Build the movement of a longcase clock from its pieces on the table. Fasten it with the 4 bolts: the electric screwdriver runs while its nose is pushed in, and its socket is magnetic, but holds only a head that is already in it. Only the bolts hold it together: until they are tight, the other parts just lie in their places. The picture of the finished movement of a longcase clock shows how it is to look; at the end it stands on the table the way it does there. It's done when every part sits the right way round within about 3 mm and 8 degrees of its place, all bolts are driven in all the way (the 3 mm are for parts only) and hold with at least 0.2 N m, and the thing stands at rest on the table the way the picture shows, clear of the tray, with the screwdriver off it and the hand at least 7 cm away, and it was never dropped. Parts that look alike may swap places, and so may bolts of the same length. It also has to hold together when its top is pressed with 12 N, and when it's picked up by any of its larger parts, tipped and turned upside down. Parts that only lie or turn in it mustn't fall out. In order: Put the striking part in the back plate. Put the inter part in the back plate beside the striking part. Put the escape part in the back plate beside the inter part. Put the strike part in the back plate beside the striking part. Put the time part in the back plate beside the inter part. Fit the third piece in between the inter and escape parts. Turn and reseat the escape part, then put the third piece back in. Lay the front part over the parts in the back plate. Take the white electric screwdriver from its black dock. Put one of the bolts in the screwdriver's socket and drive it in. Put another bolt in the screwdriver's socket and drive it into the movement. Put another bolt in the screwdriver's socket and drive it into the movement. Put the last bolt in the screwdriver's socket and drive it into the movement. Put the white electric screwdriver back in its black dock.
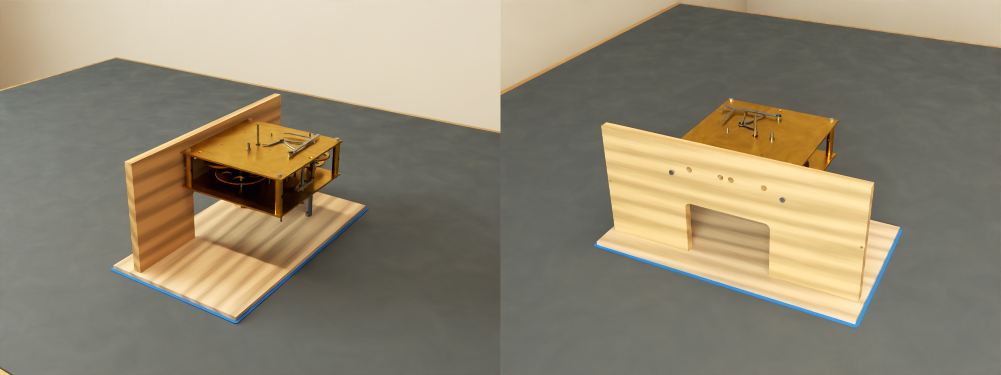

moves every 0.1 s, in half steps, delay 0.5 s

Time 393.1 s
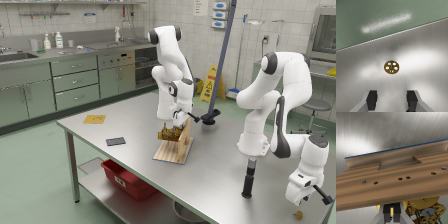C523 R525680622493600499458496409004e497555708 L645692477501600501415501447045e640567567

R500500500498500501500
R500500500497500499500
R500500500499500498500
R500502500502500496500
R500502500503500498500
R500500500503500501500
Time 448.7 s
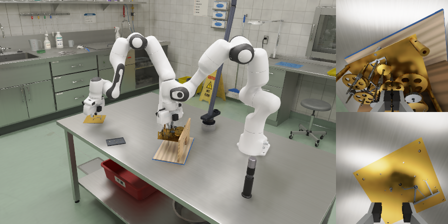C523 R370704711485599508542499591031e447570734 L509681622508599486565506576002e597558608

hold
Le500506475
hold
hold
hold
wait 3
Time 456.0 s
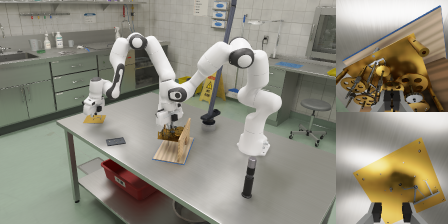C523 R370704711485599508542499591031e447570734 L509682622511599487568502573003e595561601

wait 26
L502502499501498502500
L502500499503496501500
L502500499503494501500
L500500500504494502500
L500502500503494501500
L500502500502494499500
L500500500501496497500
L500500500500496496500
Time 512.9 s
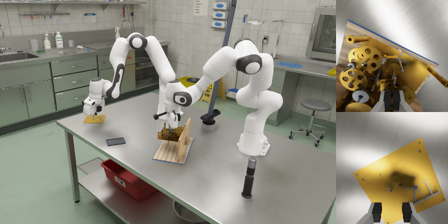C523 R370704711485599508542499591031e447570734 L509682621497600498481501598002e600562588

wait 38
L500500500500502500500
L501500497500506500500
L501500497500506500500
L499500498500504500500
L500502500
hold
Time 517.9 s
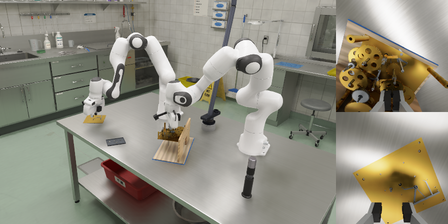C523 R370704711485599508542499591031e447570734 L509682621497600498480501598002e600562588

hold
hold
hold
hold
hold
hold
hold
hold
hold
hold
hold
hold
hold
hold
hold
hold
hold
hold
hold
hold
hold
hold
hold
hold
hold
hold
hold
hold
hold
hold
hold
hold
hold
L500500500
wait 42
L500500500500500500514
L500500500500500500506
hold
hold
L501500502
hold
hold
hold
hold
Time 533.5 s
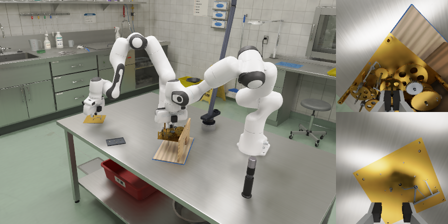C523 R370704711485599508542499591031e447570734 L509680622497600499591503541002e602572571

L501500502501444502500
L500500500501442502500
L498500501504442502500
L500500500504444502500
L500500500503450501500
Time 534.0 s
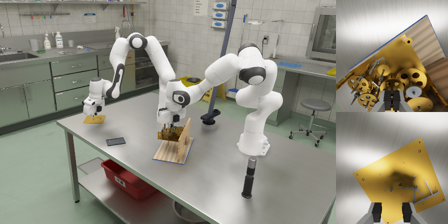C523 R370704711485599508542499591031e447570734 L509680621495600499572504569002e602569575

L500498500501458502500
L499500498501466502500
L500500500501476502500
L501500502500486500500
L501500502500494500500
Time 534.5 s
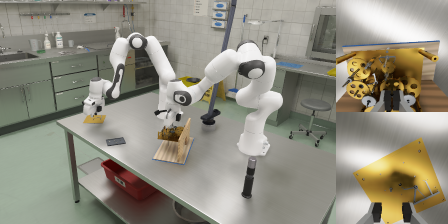C523 R370704711485599508542499591031e447570734 L509680621495600498526503596002e602565581

hold
hold
hold
hold
hold
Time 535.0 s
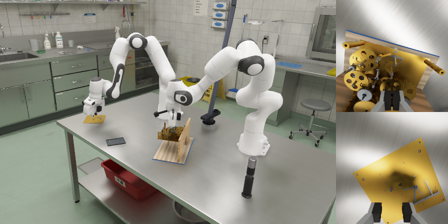C523 R370704711485599508542499591031e447570734 L509680622494600498498502600002e602563585

hold
L500500500500498500500
hold
hold
hold
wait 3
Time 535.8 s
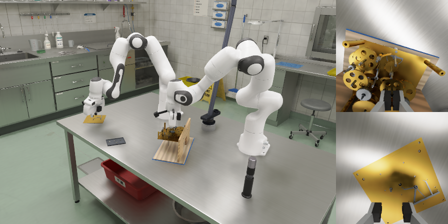C523 R370704711485599508542499591031e447570734 L509680622494600498496502600002e602563585

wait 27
L500500500500498500500
L500502500502496499500
L500504500
L500506500
hold
L500502500
hold
L500502500
L500502500498500501500
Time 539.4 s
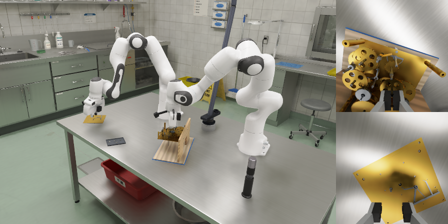C523 R370704711485599508542499591031e447570734 L509680622495600498494501600002e602563585

hold
L500502500
L500502500499500498500
L500502500501500497500
hold
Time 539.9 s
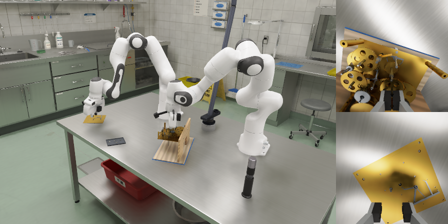C523 R370704711485599508542499591031e447570734 L509681622495600498495501600002e601563585

L500500500503500501500
hold
L500500500502500503500
L500502500499500503500
L500502500497500502500
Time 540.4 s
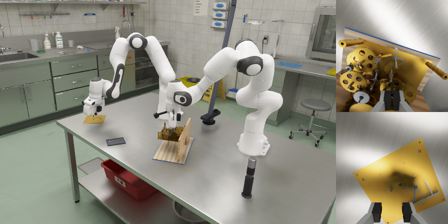C523 R370704711485599508542499591031e447570734 L509681622495600498495502600002e601563585

L500502500496500500500
L500502500496500498500
L500502500498500497500
L500502500501500497500
L502502499503500501500
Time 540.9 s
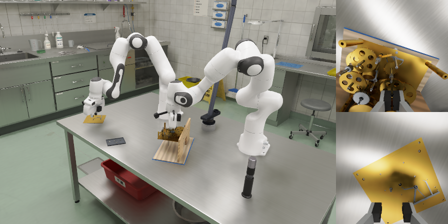C523 R370704711485599508542499591031e447570734 L509681622494600499494501600002e601563585

L502500499503500501500
hold
hold
hold
hold
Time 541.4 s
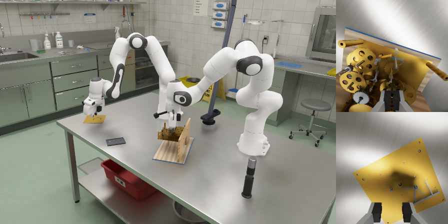C523 R370704711485599508542499591031e447570734 L509681622495600497495503600002e600563586

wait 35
L500502500500498500500
L500502500503494501500
L500502500503488501500
L499502498503484501500
L500500500502484499500
L502500499502486499500
L502502499502488499500
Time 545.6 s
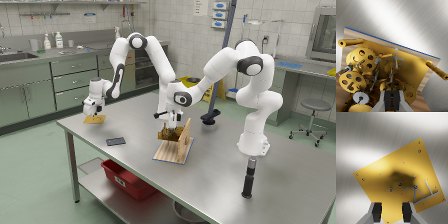C523 R370704711485599508542499591031e447570734 L509681622495600498494502600002e601563585

L500502500502492499500
L500502500501494497500
L500502500500496496500
L500502500500496496500
hold
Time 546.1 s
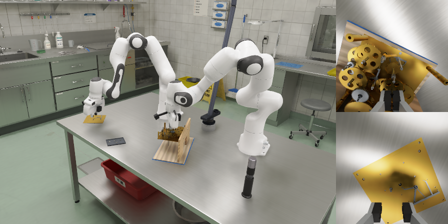C523 R370704711485599508542499591031e447570734 L509681622495600499481500598002e601563586

hold
hold
hold
hold
hold
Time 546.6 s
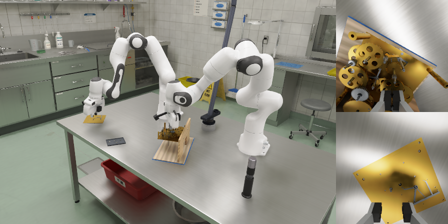C523 R370704711485599508542499591031e447570734 L509681621498600500476500597002e600563586

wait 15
L499500498
hold
hold
hold
hold
hold
hold
hold
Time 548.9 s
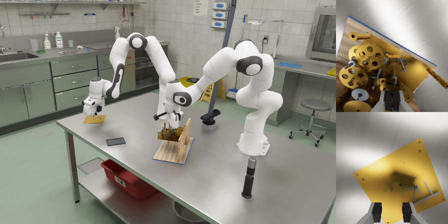C523 R370704711485599508542499591031e447570734 L509681621498600500476500597002e600563586

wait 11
L500502500498500501500
L501500502498502504500
L503500501498502504500
L503500501498500504500
L502502499499496503500
L502502499501492502500
L502502499502488499500
L502502499503488498500
hold
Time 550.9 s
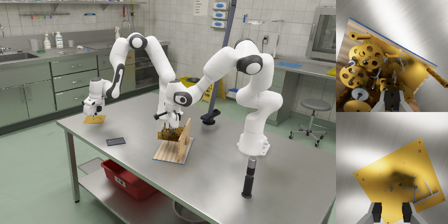C523 R370704711485599508542499591031e447570734 L509681621496600498476501597002e601563587

L502502499501498497500
L500502500500502496500
L500502500500502496500
hold
hold
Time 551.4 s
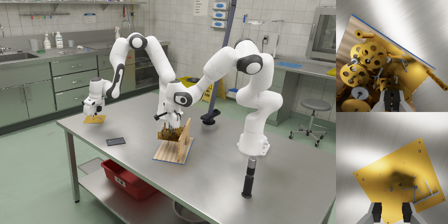C523 R370704711485599508542499591031e447570734 L509681621496600500469499595002e601562587

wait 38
L500500500
L500500500500496500500
L499500503500494500500
hold
hold
L500500500
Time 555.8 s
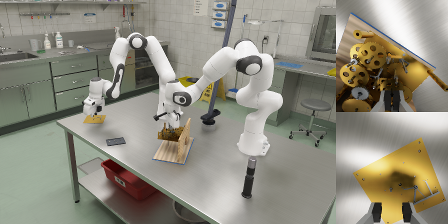C523 R370704711485599508542499591031e447570734 L509681621499600499470500595002e600563586

hold
hold
hold
hold
hold
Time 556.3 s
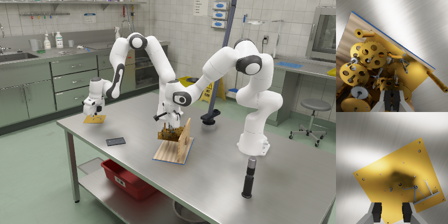C523 R370704711485599508542499591031e447570734 L509681621499600499468500595002e600563587

Le499496510
hold
hold
L500500500
hold
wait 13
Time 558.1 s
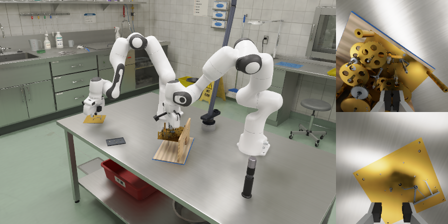C523 R370704711485599508542499591031e447570734 L509681621499600500468500595002e600562588

hold
hold
hold
hold
hold
hold
hold
hold
hold
hold
hold
hold
hold
hold
hold
hold
hold
L500500500500506500500
L500502500500510500500
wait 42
L500500500
hold
L499500498500502500500
hold
hold
L500500500
hold
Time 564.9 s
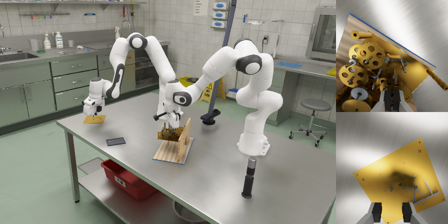C523 R370704711485599508542499591031e447570734 L509681622499600500472500596002e600563587

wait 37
L500500500500500500514
L502500499500500500506
hold
hold
hold
hold
hold
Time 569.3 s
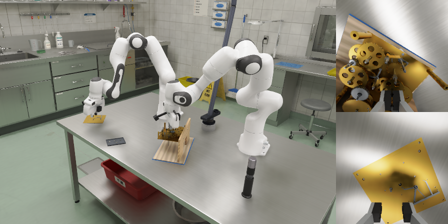C523 R370704711485599508542499591031e447570734 L509681621498600500473500596003e600563587

L500500500499506498500
L500500500499514498500
L500500500497524499500
L499500498497534499500
L498500501499546498500
L500500500499556498500
L500500500500566500500
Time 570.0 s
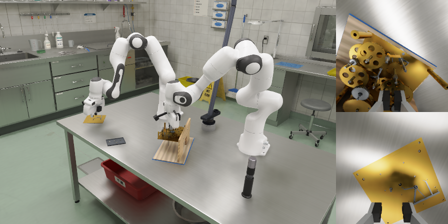C523 R370704711485599508542499591031e447570734 L509681621499600499474500597006e600563587

L499500498498570501500
L497500499499570498500
L498500501499572498500
L500502500500568500500
L501502502500564500500
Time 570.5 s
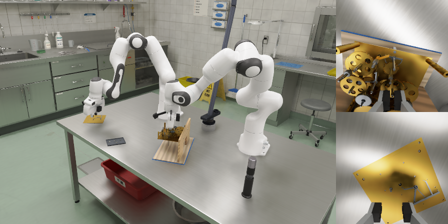C523 R370704711485599508542499591031e447570734 L509681621499600498510502599006e600565583

L500500500499554498500
L500498500499544498500
L501500502500532500500
L500500500500522500500
L501500497500512500500
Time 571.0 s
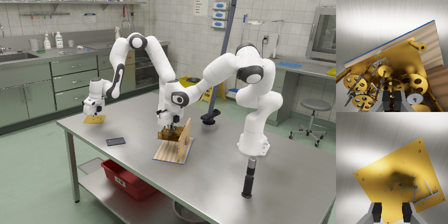C523 R370704711485599508542499591031e447570734 L509681621498600498569503572006e600569576

L500500500500504500494
hold
hold
hold
hold
